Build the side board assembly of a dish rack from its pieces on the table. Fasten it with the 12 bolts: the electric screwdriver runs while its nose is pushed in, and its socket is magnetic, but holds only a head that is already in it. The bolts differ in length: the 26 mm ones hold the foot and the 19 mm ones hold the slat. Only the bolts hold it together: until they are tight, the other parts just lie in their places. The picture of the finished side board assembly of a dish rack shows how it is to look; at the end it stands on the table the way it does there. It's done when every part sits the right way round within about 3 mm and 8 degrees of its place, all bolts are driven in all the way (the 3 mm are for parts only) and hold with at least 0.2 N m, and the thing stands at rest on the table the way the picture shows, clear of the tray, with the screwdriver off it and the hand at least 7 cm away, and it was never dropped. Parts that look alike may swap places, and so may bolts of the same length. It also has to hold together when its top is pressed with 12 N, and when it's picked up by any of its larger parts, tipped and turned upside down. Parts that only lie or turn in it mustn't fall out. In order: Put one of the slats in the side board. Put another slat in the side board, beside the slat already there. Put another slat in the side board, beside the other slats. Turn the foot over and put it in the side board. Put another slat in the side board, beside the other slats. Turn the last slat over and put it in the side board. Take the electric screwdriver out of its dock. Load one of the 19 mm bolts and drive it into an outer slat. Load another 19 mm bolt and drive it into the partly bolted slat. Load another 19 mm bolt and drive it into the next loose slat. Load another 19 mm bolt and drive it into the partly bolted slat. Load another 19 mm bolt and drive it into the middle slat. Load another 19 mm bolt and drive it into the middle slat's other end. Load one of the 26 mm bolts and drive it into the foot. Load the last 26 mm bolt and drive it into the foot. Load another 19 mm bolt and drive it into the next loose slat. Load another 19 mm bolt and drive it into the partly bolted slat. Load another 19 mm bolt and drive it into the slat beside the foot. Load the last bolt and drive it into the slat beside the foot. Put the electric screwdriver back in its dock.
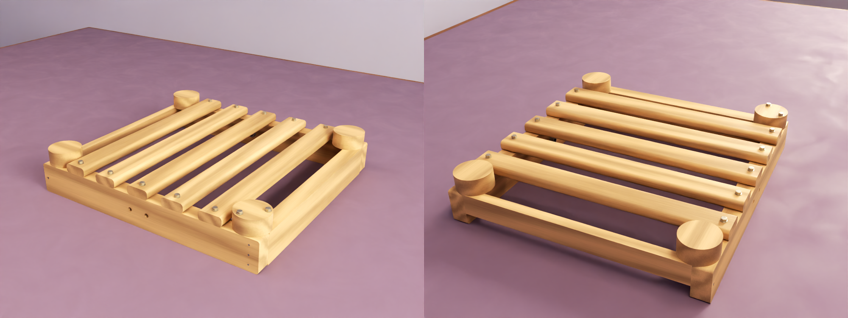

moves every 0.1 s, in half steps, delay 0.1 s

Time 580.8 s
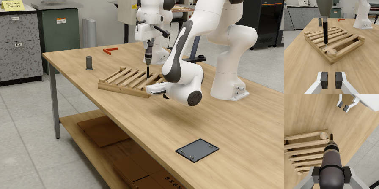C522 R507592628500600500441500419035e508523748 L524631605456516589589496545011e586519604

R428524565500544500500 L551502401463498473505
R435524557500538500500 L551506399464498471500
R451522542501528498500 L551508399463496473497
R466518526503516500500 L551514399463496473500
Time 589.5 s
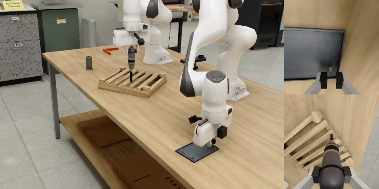C522 R488604646500600499414500449035e505514758 L570659514508599507571489569013e579530597

L500506500
R500502500 L500504500
L500504500
R500502500
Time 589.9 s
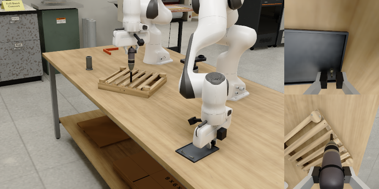C522 R487605646500600499414500449035e505514758 L570660514508599507571489569013e579530596

R500500500500496500500 L500502500
R500500500500484500500
R500502500500470500500e504500498
R502502501500464500500
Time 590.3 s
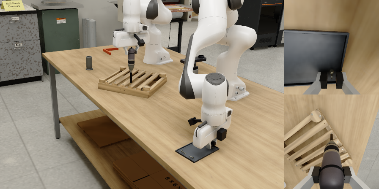C522 R487606646500600499419500442035e505515758 L570661514508599507571489570013e579531596

R502500501500464500500
R499500502500464500500
R497500500500466500500
R500500500500480500500
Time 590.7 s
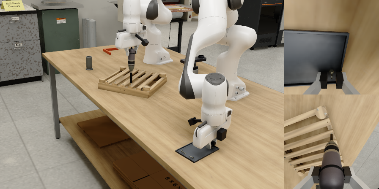C522 R487606646501600499437500422035e504515758 L570661514508599507571489569013e579531596

hold
R500498500500500500500
hold
hold
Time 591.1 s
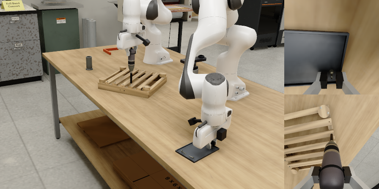C522 R487606646501600499442500418035e504515758 L570661514508599507571489569013e579531596

hold
hold
R500498500500498500500
hold
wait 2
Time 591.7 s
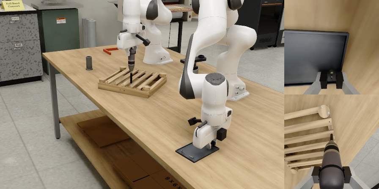C522 R487606646501600499443500418035e504515758 L570661514508599507571489569013e579531596

hold
hold
hold
hold
hold
L500502500
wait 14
L500500500500500500494
hold
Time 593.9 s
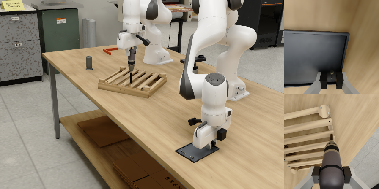C522 R487606646501600499443500418035e504515758 L570661514508599507571489569013e579531596

hold
L500500500500500500497
hold
hold
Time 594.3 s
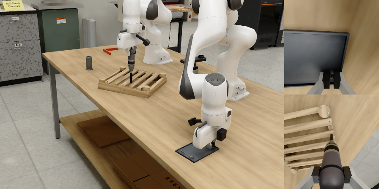C522 R487606646501600499443500418035e504515758 L570661514508599507571489569006e579531596

L500500500500500500509
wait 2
L498500499
L497500497
L495500496
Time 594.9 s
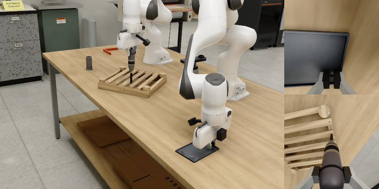C522 R487606646501600499443500418035e504515758 L570661514508599507571490569006e579531596

L495500496
L495500496
L495500496
hold
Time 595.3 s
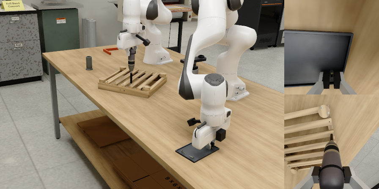C522 R487606646501600499443500418035e504515758 L569661513508599507571489570006e578532595

L500498500500500500514
L500498500500500500507
hold
hold
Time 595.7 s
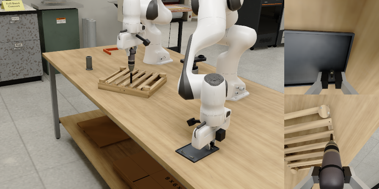C522 R487606646501600499443500418035e504515758 L569661513508599507571489570018e578532596

hold
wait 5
L501500498499500502500
L503500497496500505500
L505500497493498508500
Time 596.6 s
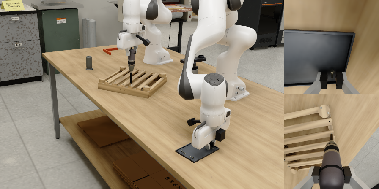C522 R487606646501600499443500418035e504515758 L569661513507600507571490570013e579532595

L505500497491500511500
L504500495491500511500
L503500497
L500502500
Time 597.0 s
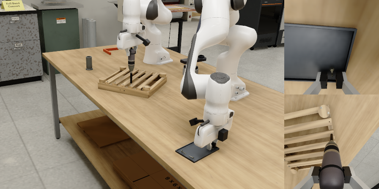C522 R487606646501600499443500418035e504515758 L570661512500600501571499570013e581530595

L500504500
hold
hold
hold
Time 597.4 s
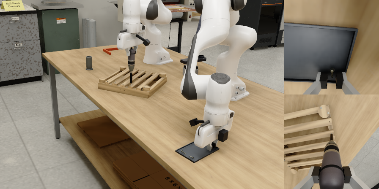C522 R488606646501600499443500418035e504515758 L570661512500600501571499570013e582530595

hold
hold
hold
hold
hold
hold
hold
hold
hold
hold
hold
hold
hold
hold
hold
L500502500
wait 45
R500500500
R500502500
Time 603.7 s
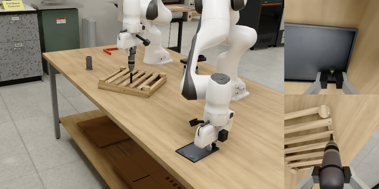C522 R487606646501600499443500418035e504515758 L570662512500600501571499570013e582531594

R500506500
R500508500
R500508500
R500508500
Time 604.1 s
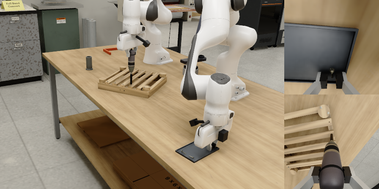C522 R487608646501600499443500418035e504515758 L570662512500600501571499570013e581531594

R500508500
R500508500
R500512500
hold
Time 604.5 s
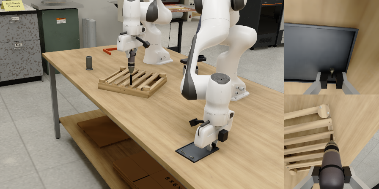C522 R487609646501600500443500418035e504516757 L570661512500600501571499570013e581531594

hold
hold
R500510500
hold
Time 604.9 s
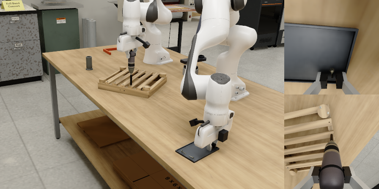C522 R487609646501600500443500418035e504516757 L570661512500600501571499570013e582531594

hold
hold
hold
hold
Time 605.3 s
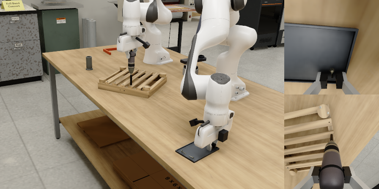C522 R487610646501600500443500418035e504516757 L570661512500600501571499570013e582531594

hold
hold
hold
hold
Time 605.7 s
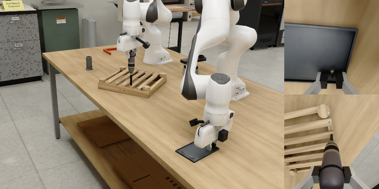C522 R487610646501600500443500418035e504516757 L570661512500600501571499570013e582531594

R500510500
hold
hold
hold
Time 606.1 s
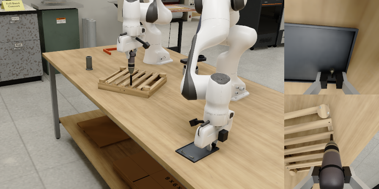C522 R487610646501600500443500418035e503516757 L570661512500600501571499570013e582531594

hold
R502508501
hold
hold
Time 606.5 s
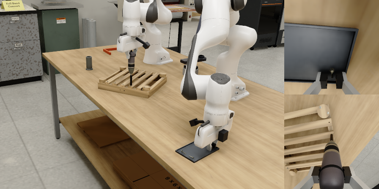C522 R487610646500600500443500418035e504516757 L570661512500600501571499570013e582531594

hold
R499510502
hold
hold
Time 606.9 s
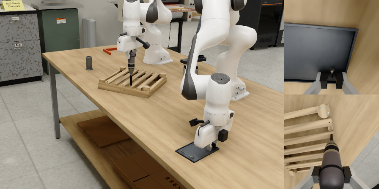C522 R487610646501600500443500418035e504516757 L570661512500600501571499570013e582531594

R502508501
hold
hold
hold
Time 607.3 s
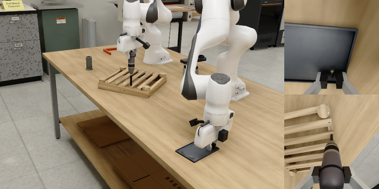C522 R487610646501600500443500418035e504516757 L570661512500600501571499570013e582531594

hold
hold
hold
L500500500500500500493
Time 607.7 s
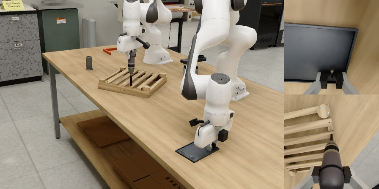C522 R487610646501600500443500418035e504516757 L570661512500600501571499570013e582531594

hold
hold
hold
L500500500500500500495
